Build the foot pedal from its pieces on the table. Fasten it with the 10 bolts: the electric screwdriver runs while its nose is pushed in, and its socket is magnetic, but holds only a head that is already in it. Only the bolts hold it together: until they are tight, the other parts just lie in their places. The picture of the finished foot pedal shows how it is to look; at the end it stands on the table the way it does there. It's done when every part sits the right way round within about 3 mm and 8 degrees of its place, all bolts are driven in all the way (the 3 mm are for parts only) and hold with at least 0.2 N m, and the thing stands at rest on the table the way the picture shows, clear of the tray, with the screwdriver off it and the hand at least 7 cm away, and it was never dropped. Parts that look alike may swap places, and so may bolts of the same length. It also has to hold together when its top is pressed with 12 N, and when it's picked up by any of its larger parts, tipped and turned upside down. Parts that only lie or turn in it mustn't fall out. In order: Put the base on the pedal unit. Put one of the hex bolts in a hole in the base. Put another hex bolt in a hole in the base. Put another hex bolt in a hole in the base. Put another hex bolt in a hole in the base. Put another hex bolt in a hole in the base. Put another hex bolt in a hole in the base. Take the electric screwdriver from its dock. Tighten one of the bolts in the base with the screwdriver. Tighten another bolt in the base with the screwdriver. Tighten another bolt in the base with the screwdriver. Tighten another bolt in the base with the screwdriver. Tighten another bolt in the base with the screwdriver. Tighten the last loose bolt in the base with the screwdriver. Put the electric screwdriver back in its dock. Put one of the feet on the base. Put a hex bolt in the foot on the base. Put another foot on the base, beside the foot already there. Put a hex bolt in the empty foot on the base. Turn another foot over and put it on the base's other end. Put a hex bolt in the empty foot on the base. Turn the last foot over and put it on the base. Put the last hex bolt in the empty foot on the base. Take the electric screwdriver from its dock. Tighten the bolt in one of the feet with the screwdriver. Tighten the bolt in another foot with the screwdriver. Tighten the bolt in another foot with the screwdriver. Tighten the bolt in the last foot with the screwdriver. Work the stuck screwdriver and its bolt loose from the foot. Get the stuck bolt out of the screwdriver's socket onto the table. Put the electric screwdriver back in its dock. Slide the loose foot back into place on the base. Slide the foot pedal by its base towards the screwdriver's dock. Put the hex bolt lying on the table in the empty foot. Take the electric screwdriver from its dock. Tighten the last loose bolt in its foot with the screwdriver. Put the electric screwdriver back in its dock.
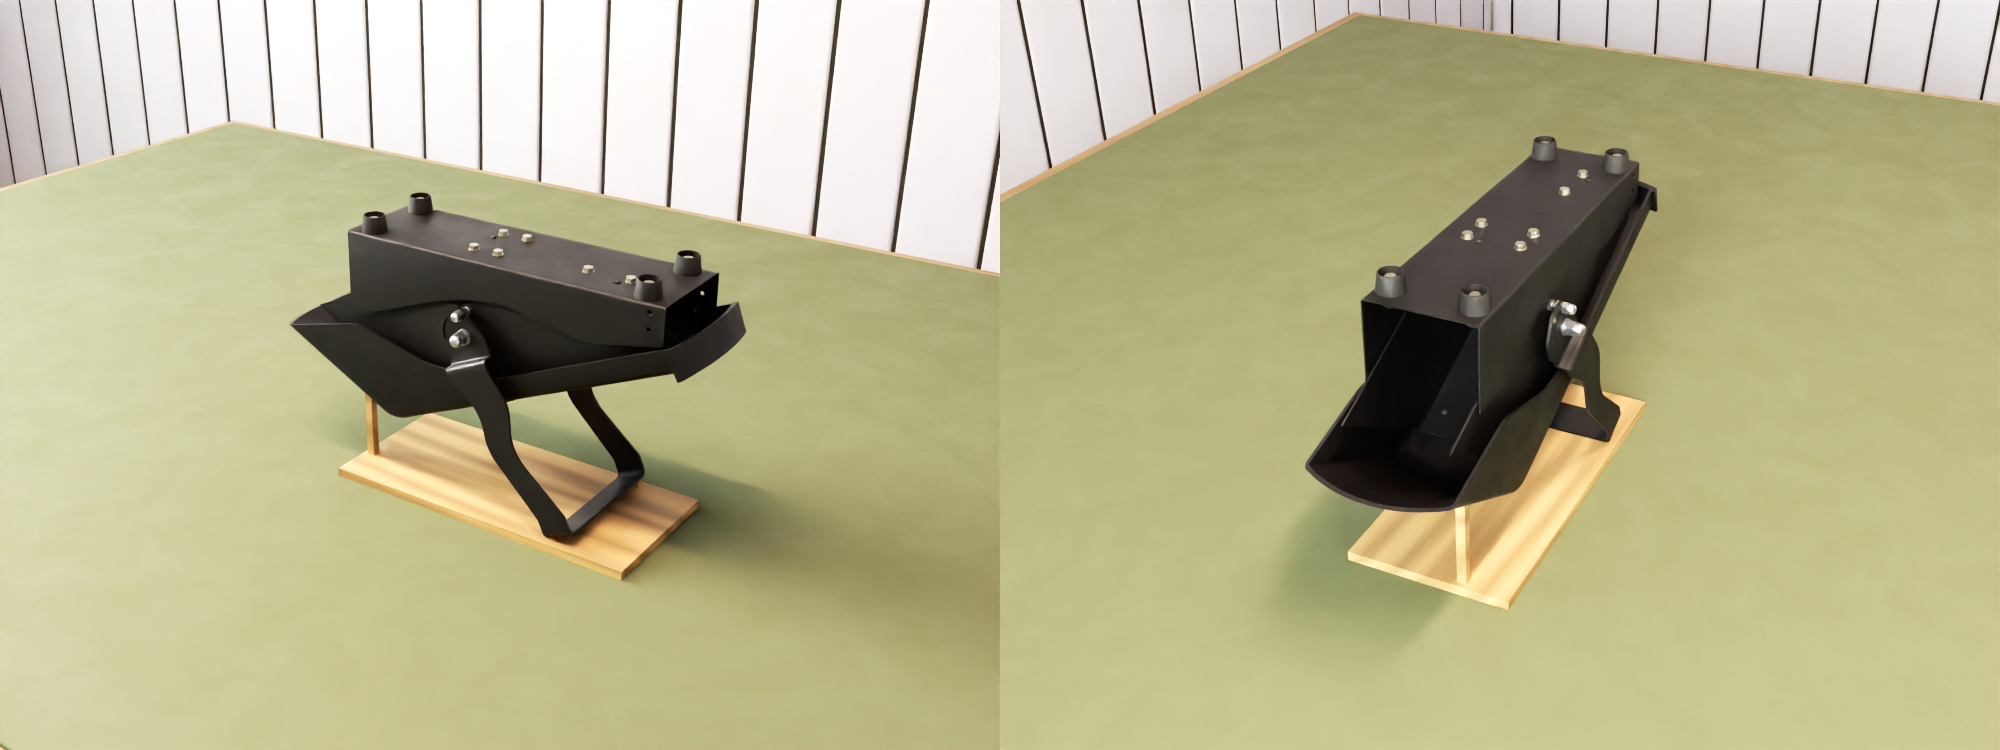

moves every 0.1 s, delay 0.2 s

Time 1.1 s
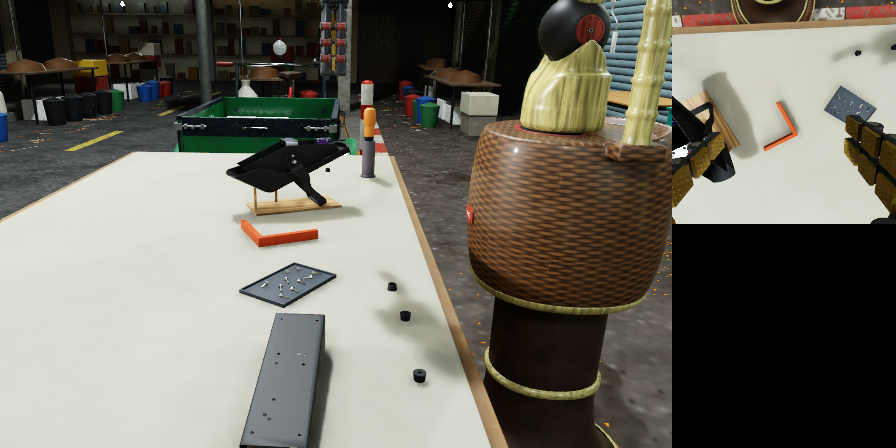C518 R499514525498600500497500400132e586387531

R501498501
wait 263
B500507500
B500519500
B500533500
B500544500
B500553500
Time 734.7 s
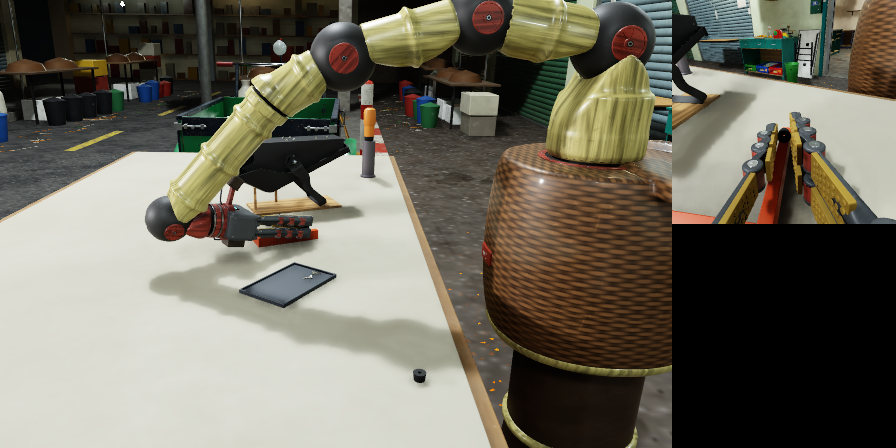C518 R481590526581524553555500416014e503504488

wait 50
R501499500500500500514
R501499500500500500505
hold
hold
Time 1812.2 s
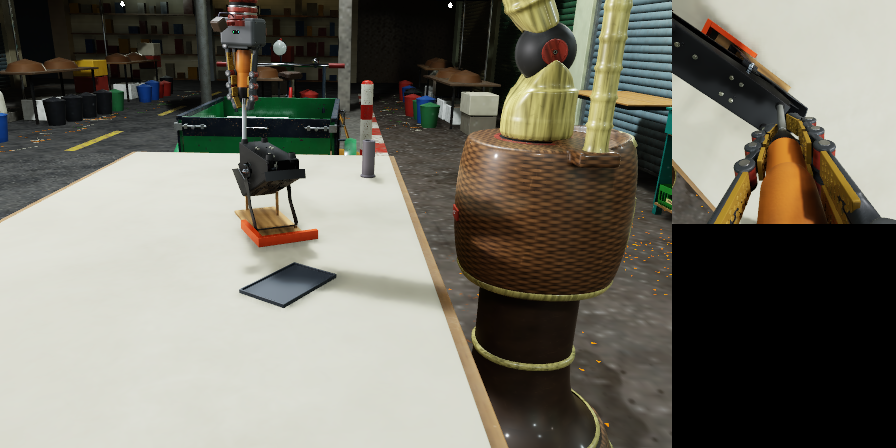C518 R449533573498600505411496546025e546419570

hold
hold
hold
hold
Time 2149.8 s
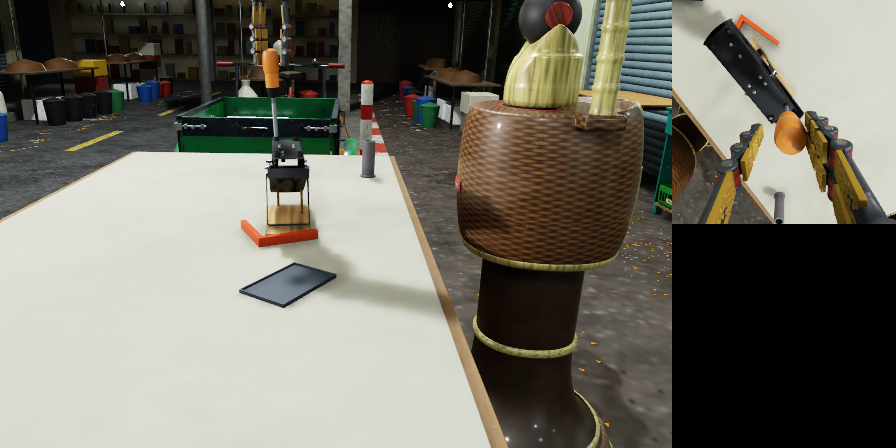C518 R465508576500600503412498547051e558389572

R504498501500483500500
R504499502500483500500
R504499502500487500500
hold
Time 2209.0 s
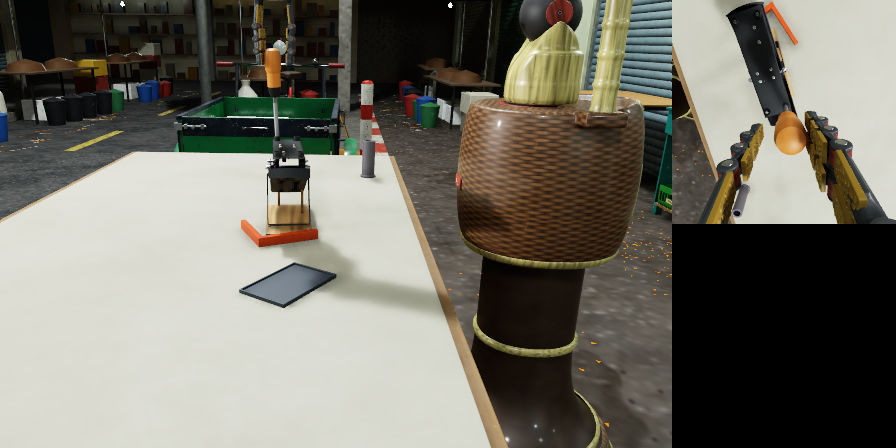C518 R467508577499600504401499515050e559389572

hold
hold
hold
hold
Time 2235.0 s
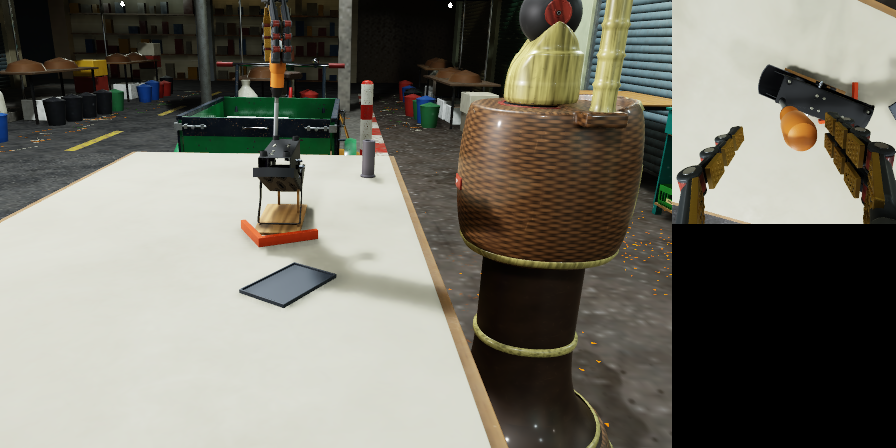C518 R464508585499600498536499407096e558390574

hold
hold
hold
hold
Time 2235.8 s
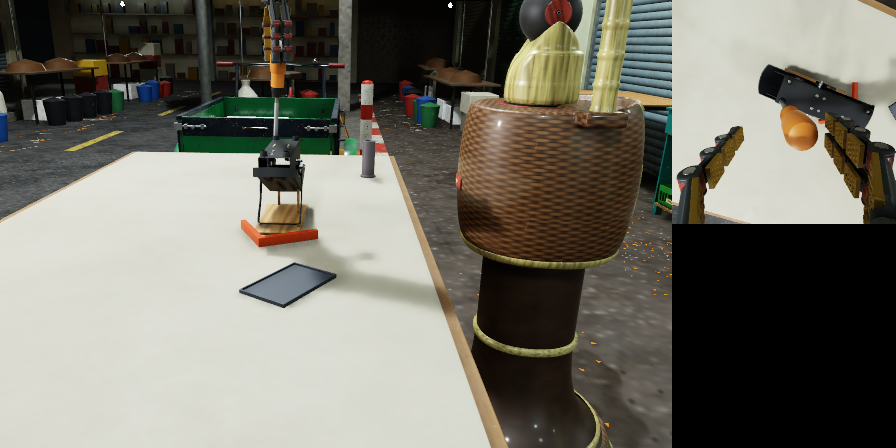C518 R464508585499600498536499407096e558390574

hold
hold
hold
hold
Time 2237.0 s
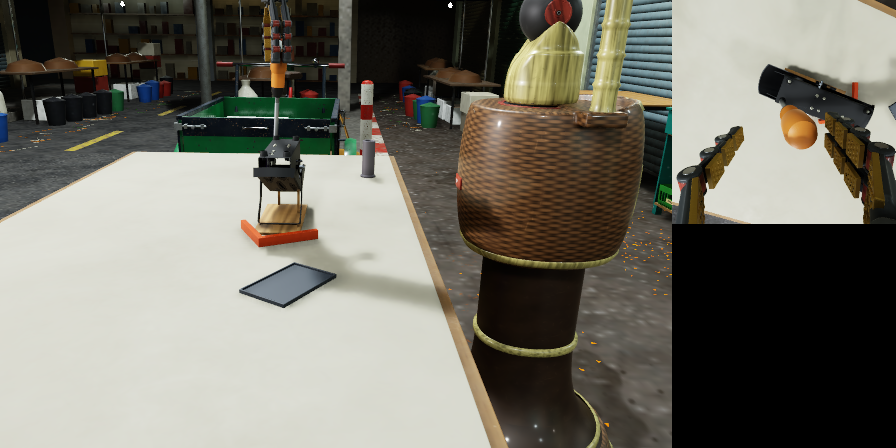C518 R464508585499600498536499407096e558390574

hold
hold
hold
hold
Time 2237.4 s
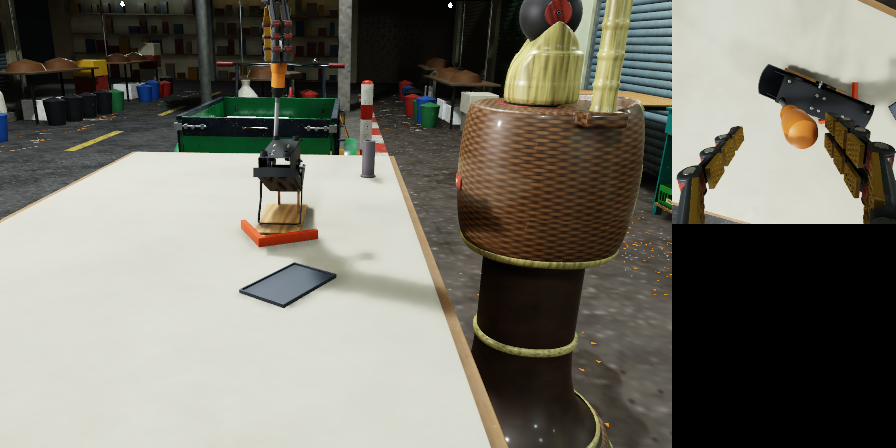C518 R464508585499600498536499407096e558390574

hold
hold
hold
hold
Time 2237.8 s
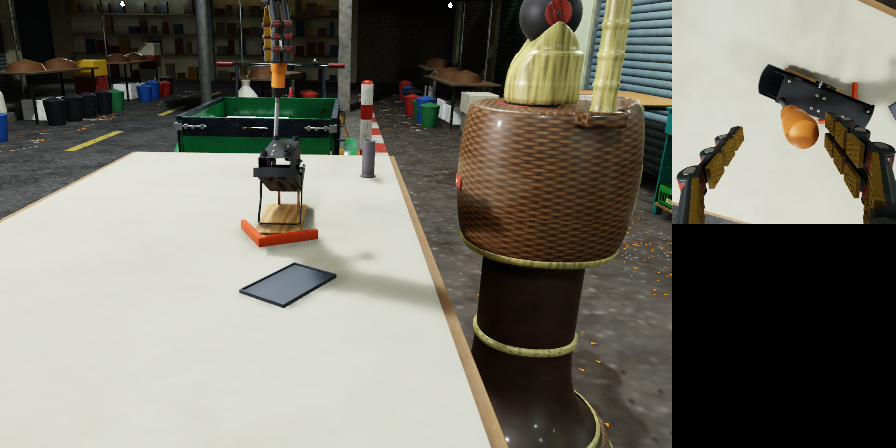C518 R464508585499600498536499407096e558390574

hold
hold
hold
hold
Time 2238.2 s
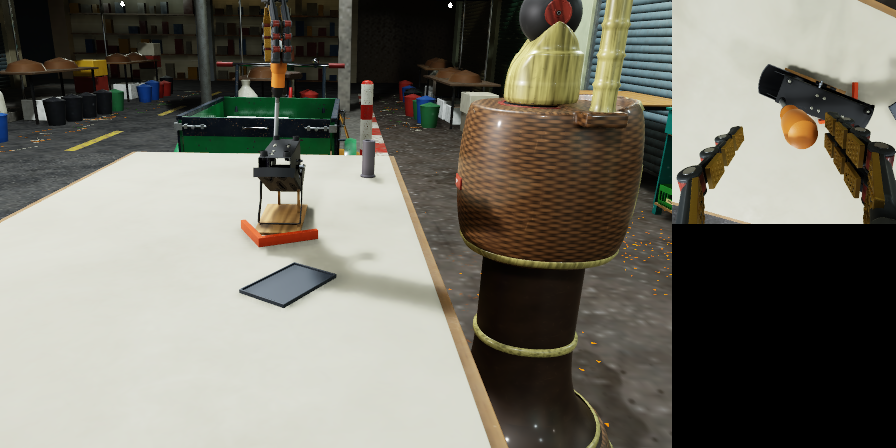C518 R464508585499600498536499407096e558390574

hold
hold
hold
hold
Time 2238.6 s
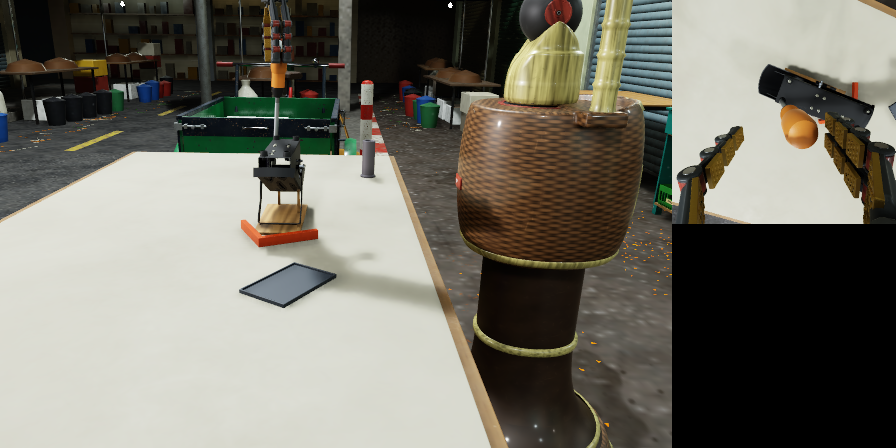C518 R464508585499600498536499407096e558390574

hold
hold
hold
hold
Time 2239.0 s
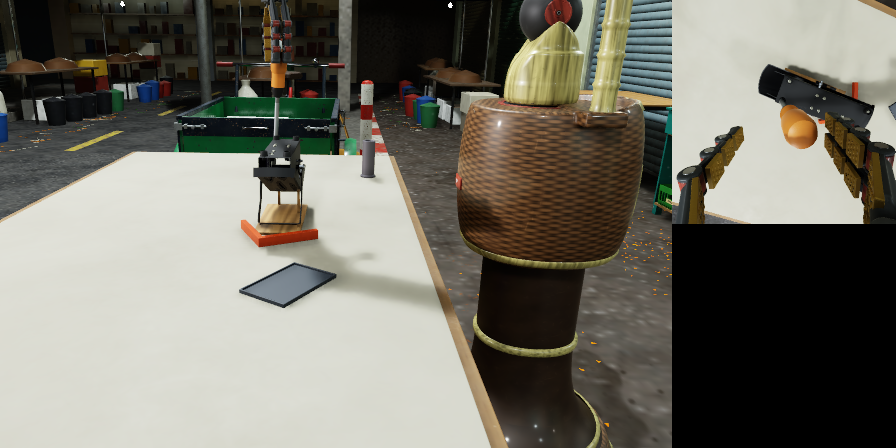C518 R464508585499600498536499407096e558390574

hold
hold
hold
hold
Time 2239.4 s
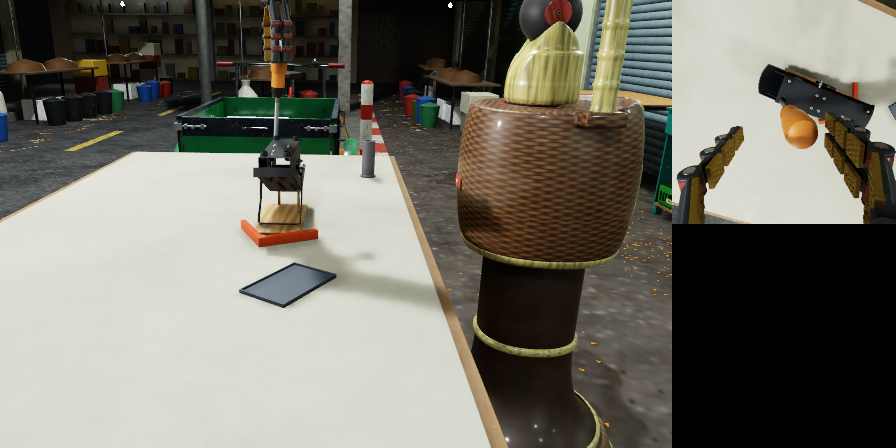C518 R464508585499600498536499407096e558390574

hold
hold
hold
hold
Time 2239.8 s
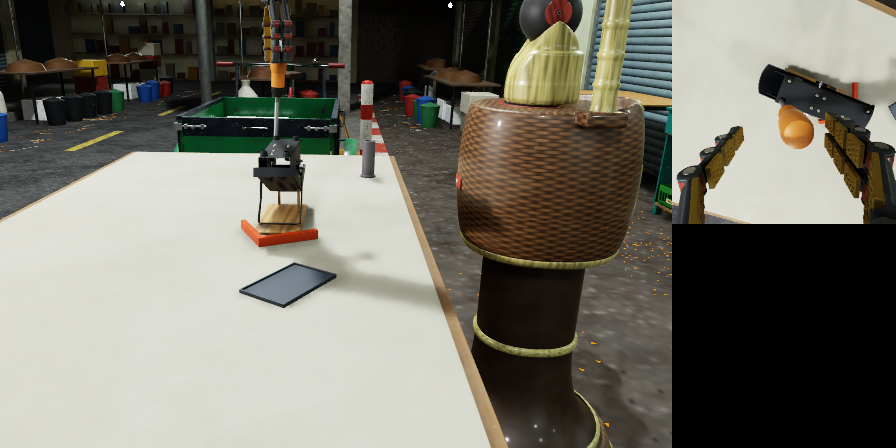C518 R464508585499600498536499407096e558390574

hold
hold
hold
hold
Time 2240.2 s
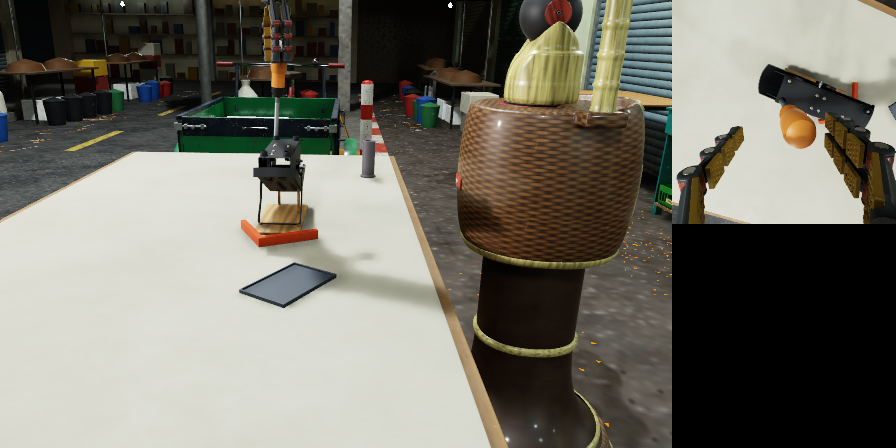C518 R464508585499600498536499407096e558390574

hold
hold
hold
hold
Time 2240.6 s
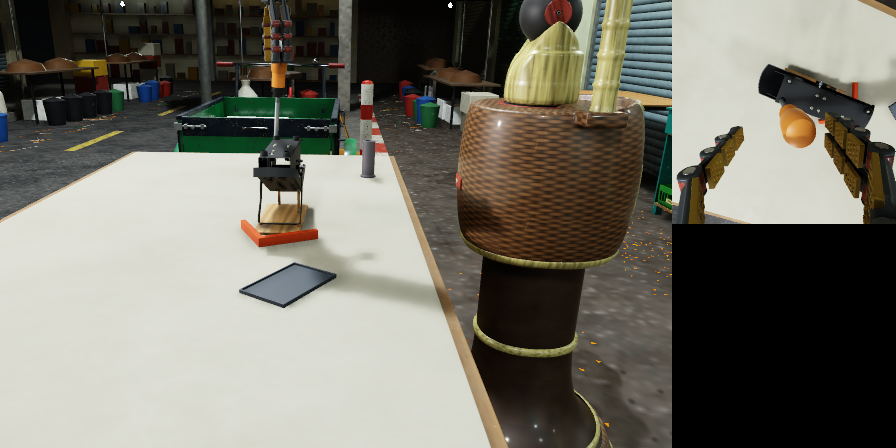C518 R464508585499600498536499407096e558390574

hold
hold
hold
hold
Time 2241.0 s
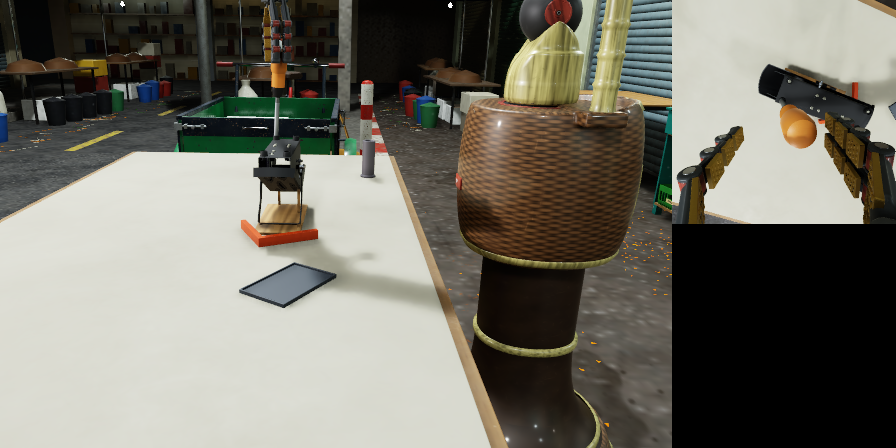C518 R464508585499600498536499407096e558390574

hold
hold
hold
hold
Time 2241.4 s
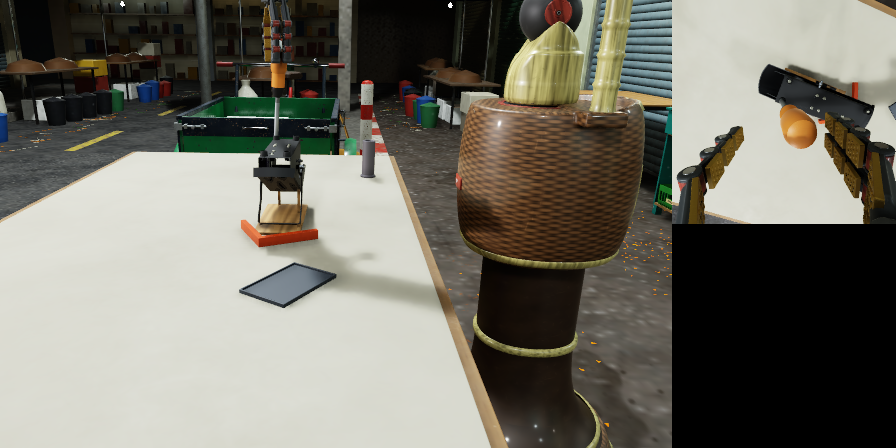C518 R464508585499600498536499407096e558390574

hold
hold
hold
hold
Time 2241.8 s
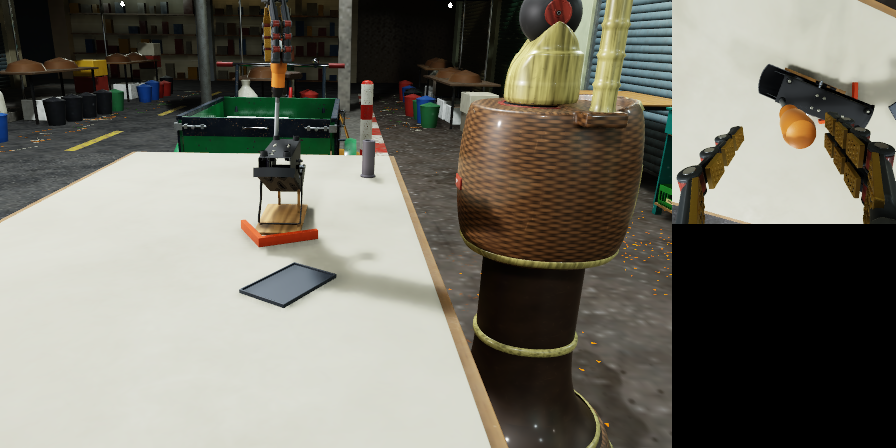C518 R464508585499600498536499407096e558390574

hold
hold
hold
hold
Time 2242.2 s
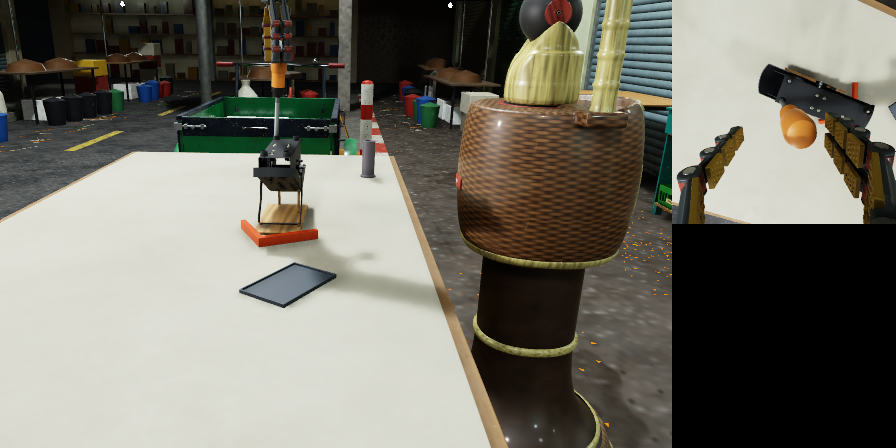C518 R464508585499600498536499407096e558390574

hold
hold
hold
hold
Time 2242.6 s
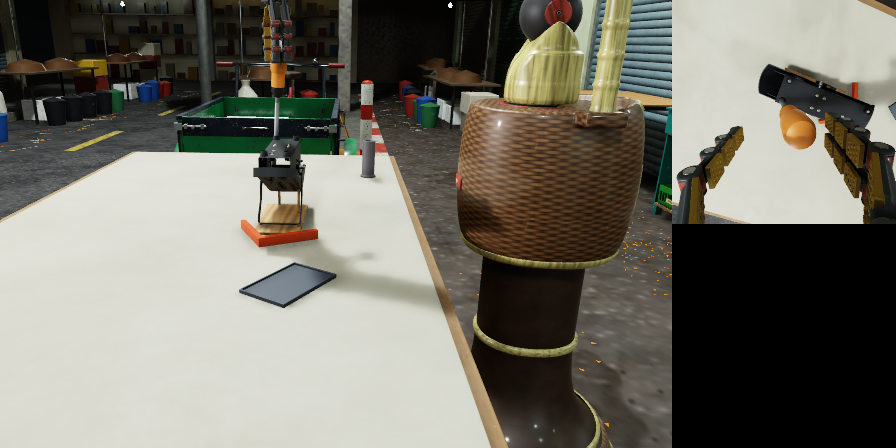C518 R464508585499600498536499407096e558390574

hold
hold
hold
hold
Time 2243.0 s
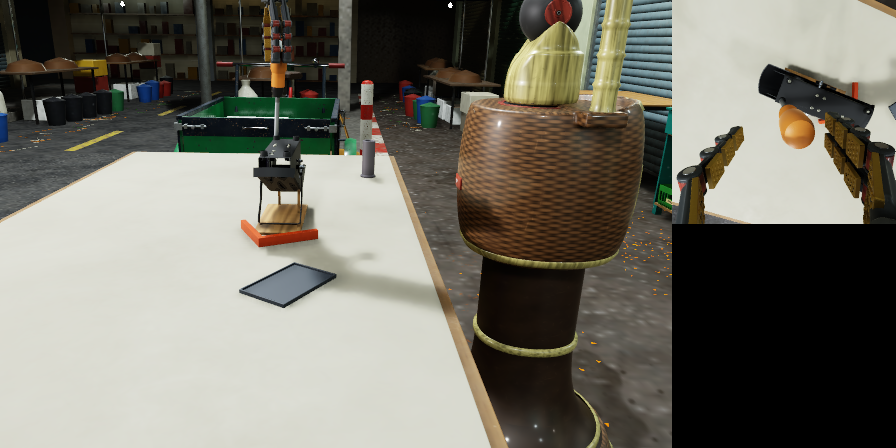C518 R464508585499600498536499407096e558390574

hold
hold
hold
hold
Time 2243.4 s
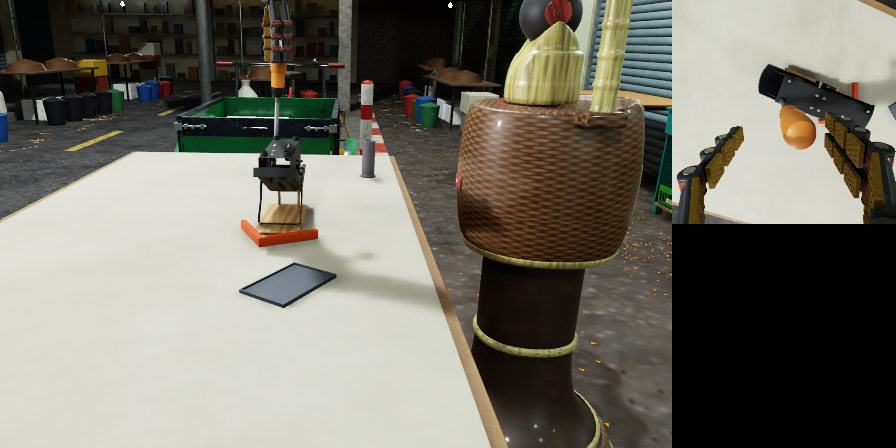C518 R464508585499600498536499407096e558390574

hold
hold
hold
hold
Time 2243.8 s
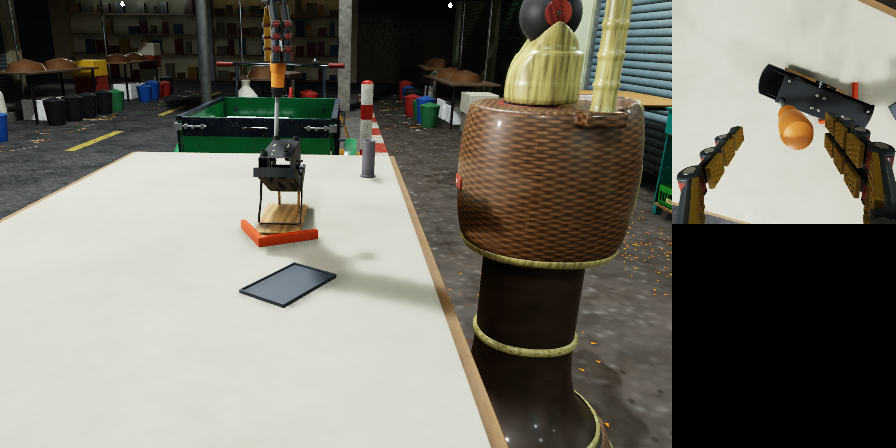C518 R464508585499600498536499407096e558390574

hold
R501496501500500500514
R502491501
R502485501
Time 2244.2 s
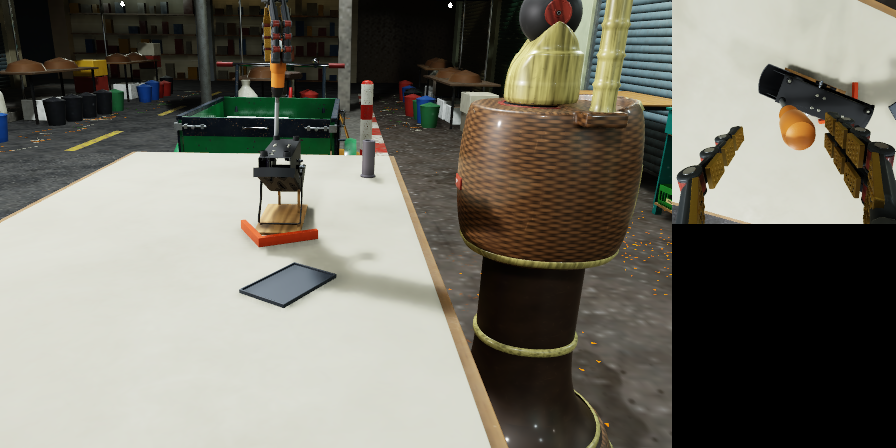C518 R464508585499600498536499407096e558390574

R501478501
R500475503500498501500
R501475505500495502500
R504481510499488503522
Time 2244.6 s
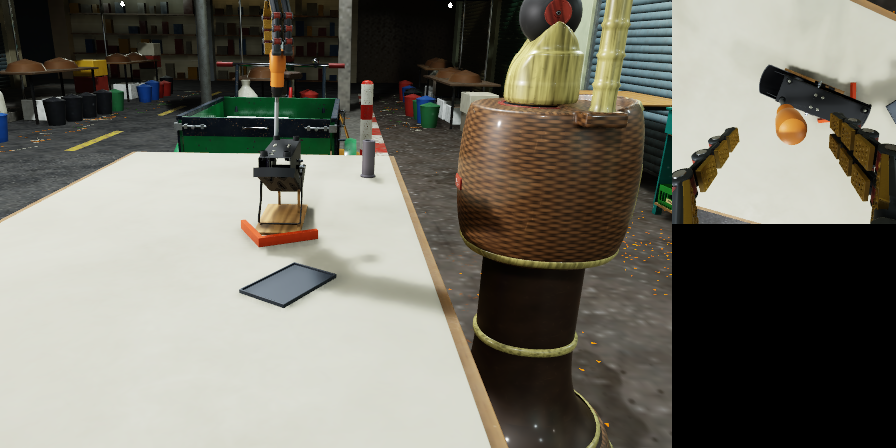C518 R464504585499600498536499407110e560388574

R506488517497480504500
R507496524495472506500
R508502530494465507500
R509505532492462507500
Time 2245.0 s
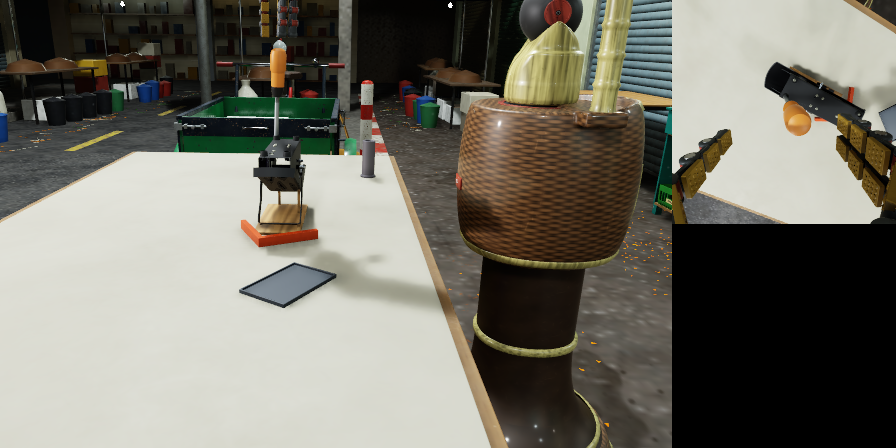C518 R465496588495600496551499414123e565386575

R509507532491461507500
R509511528488464507500
R508518522486470507500
R506525515482477506500
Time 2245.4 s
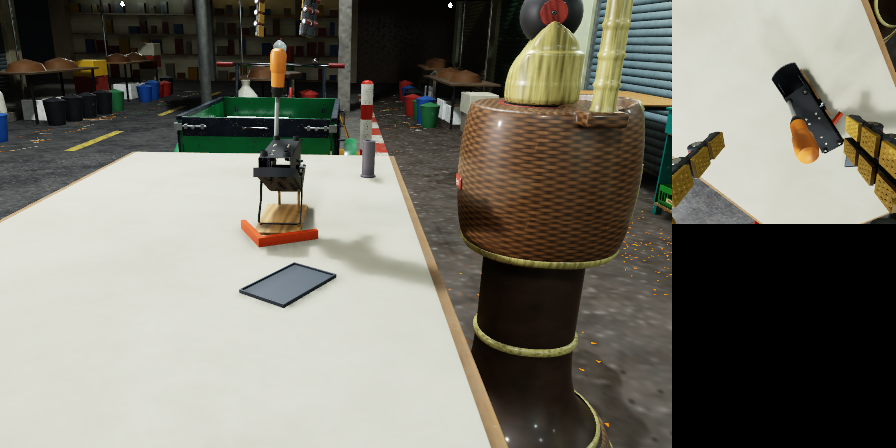C518 R467498599492598482586498449132e567386583

R502531509479484506500
R500537504476489505500
R500540500474492504500
R500540498473494504500
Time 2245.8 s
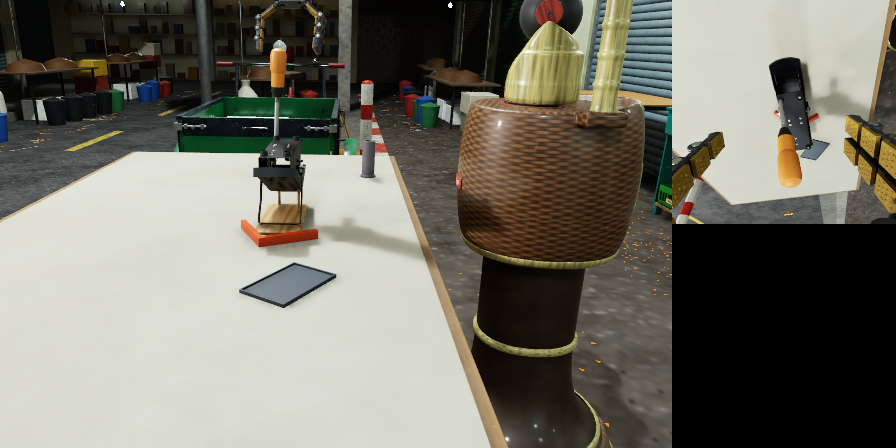C518 R468508605494590457598498482132e559393595

R501540497474495503500
R502539495475495502500
R502537493477496502500
R502535491481497502500
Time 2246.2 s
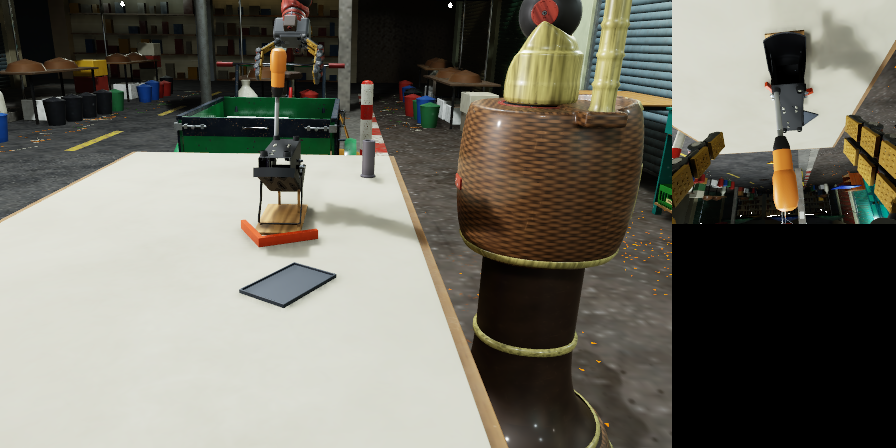C518 R468524605496569427600499493132e546411611

R502533491485499501500
R502530489489499500500
R502528488491500500500
R502526487493500501500
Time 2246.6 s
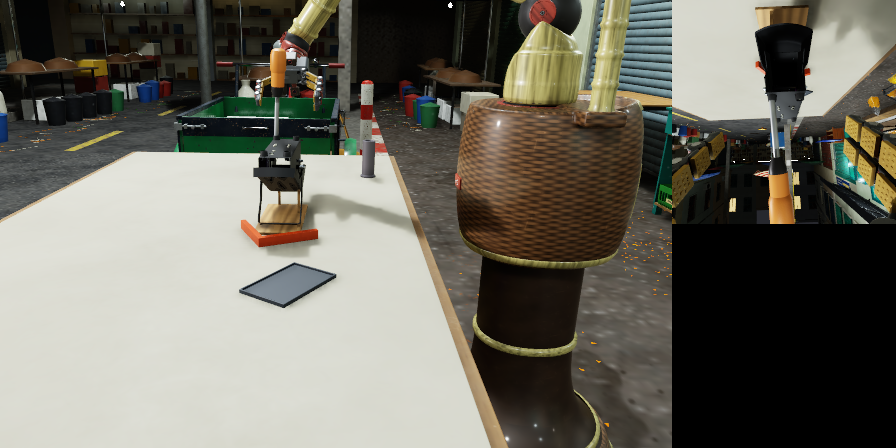C518 R468539602499546411600499498132e536432621

R502525487493501501500
R501522487495501500500
R500518486496501500500
R500512485498500500500
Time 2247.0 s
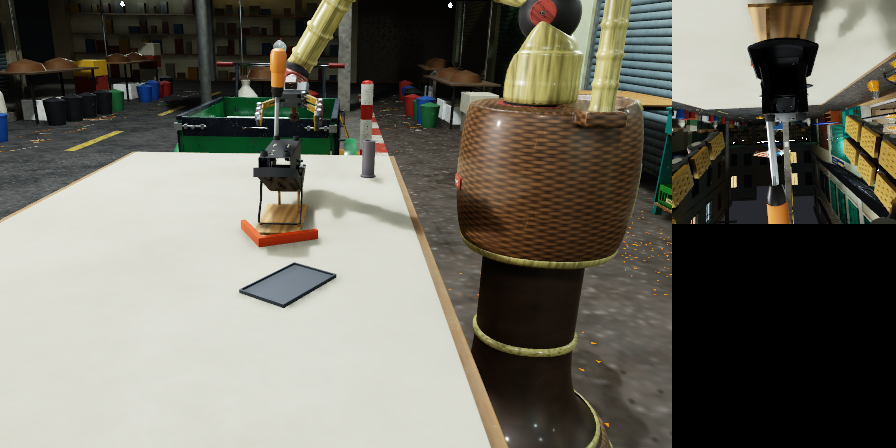C518 R468550598499536407600500499132e532445624

R501509483499500500500
R500505483
R500503483
R501502485
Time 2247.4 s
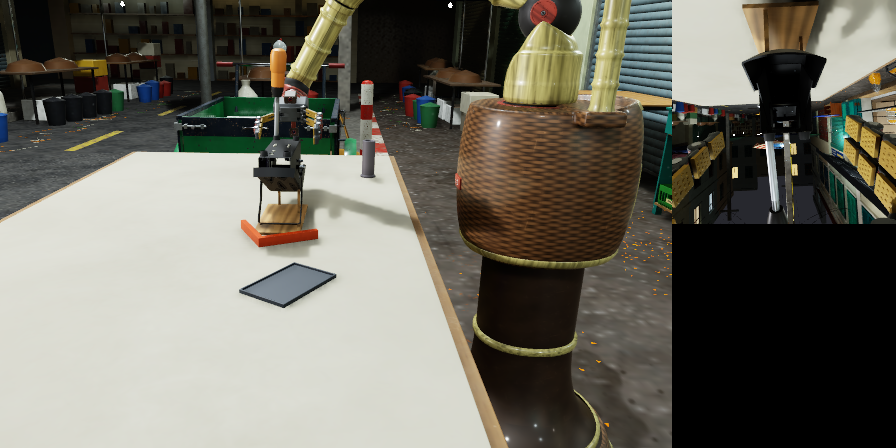C518 R468556592499532405600499499132e529450623

R501501488
R501500492
R500498496
hold
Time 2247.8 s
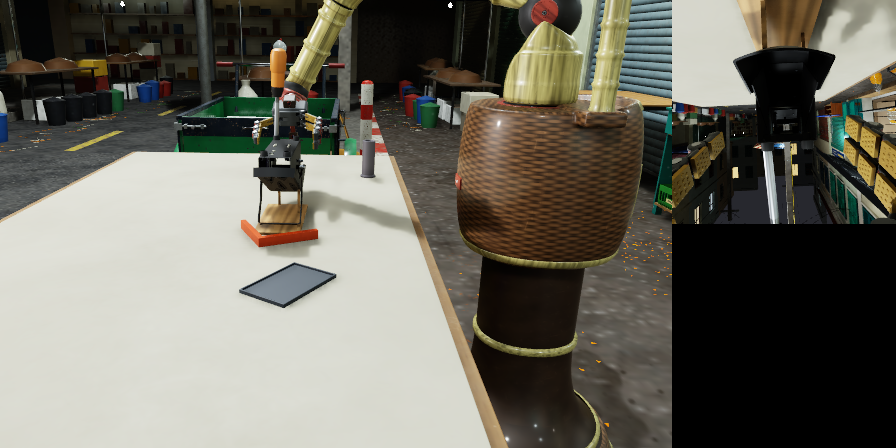C518 R468558586499532405600499499132e528450620

hold
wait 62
R501498498
R501498496
R502499492
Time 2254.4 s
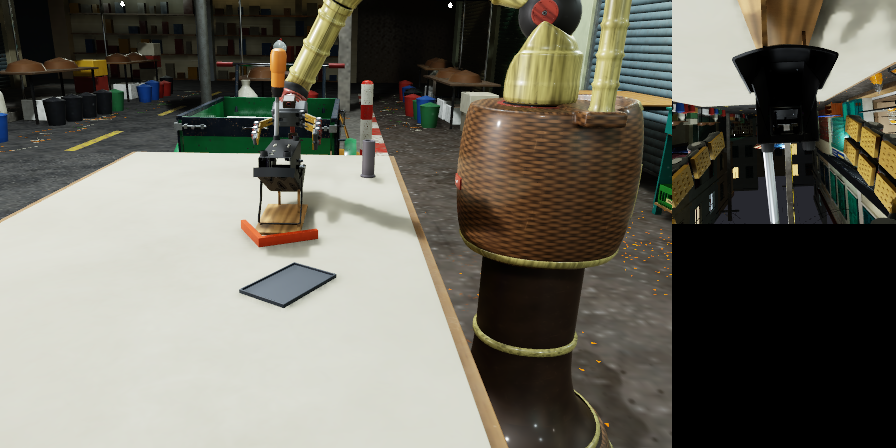C518 R467558586499532405600499498132e527450620

R502499488e493501496
R501499486
R500498486
R501501485
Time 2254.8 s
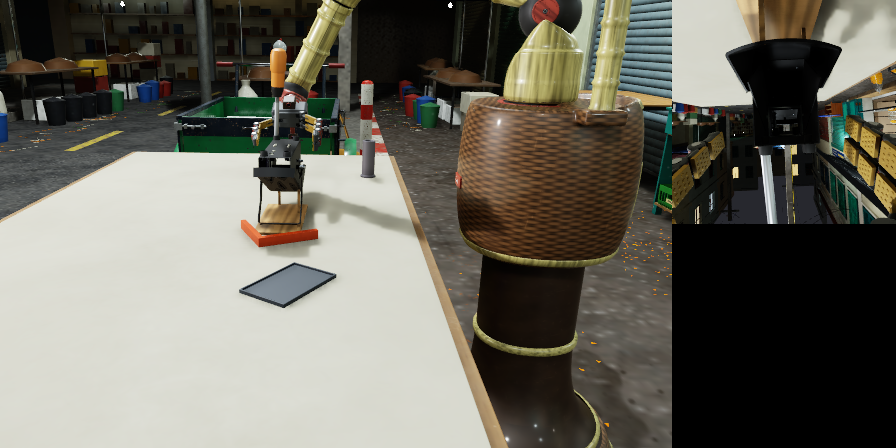C518 R468558582499532405600499499132e527449618

R501498485
R501497485
R502498485
R501500486
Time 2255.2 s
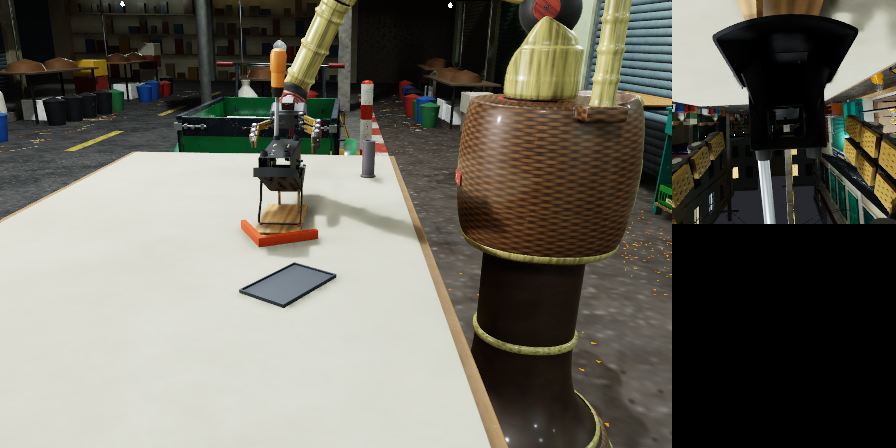C518 R467558577499532405600499498132e525448616

R500500488
R500499491
hold
hold
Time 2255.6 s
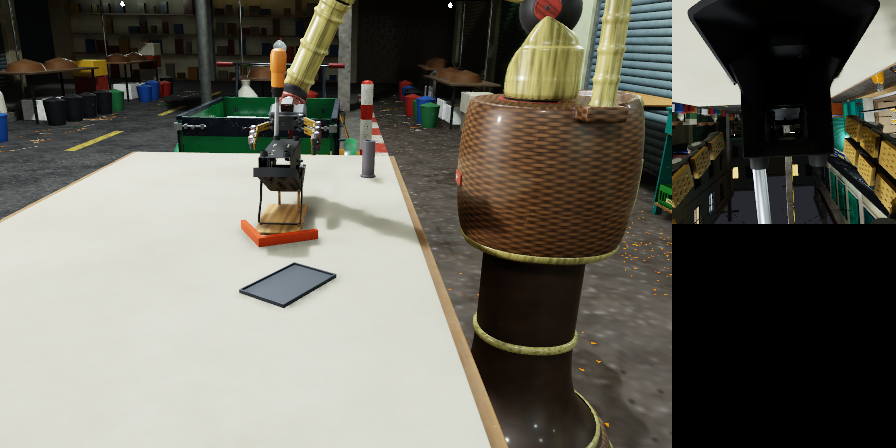C518 R467559572499532405600499498132e525447613

hold
hold
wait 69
R501497502
R501497507
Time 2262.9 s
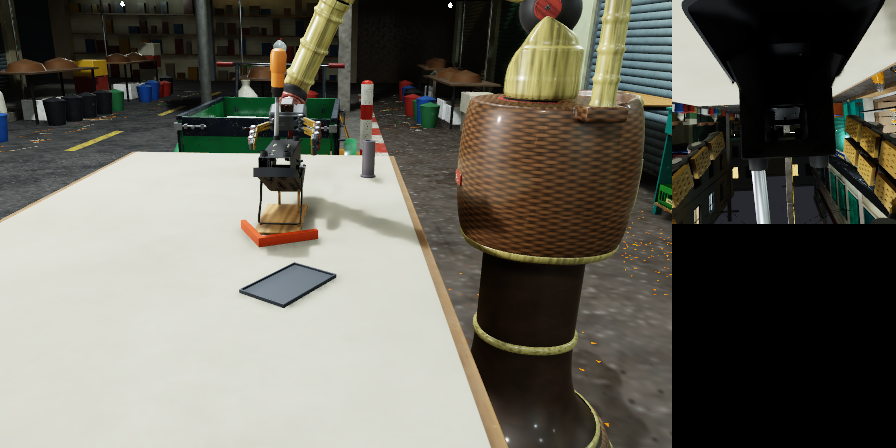C518 R467559571499532405600499498132e524447612

R501496512499500500500
R502495516
R502495518499500500500
R502495519499500500500
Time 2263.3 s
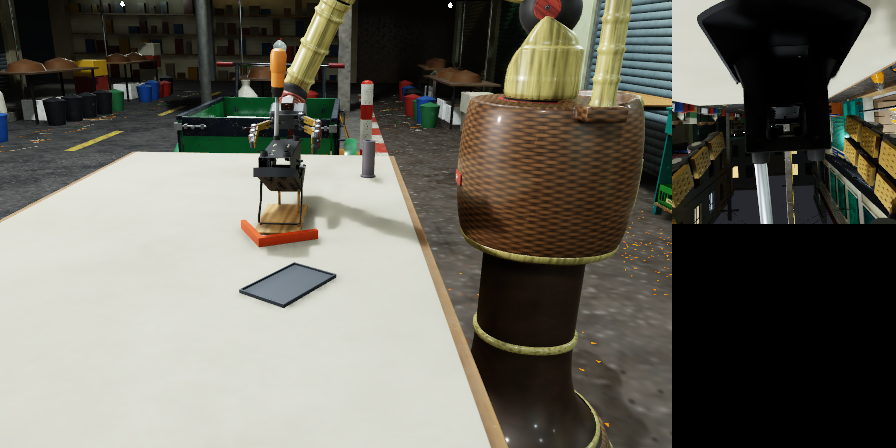C518 R467558575499531405600499499132e525447614

R502495519499500500500
R502495519499500501500
R502494519499500501500
R502494519499500500500
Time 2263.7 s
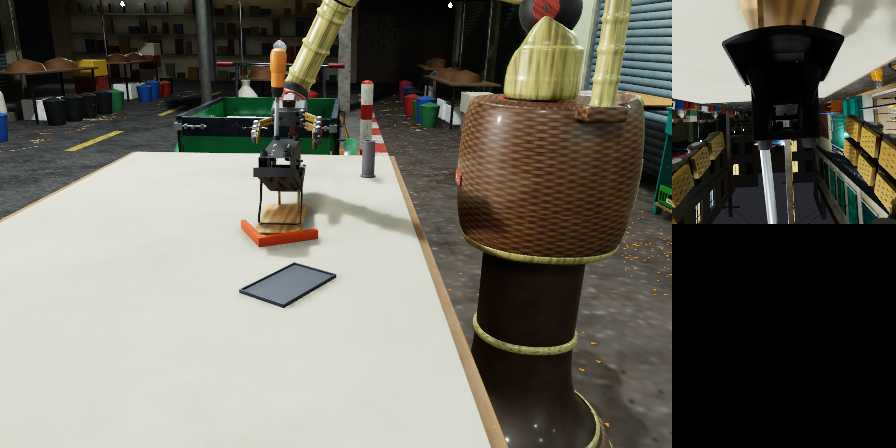C518 R467557583499530405600499498132e526449618

R501494517
R501496513
R501497507
hold
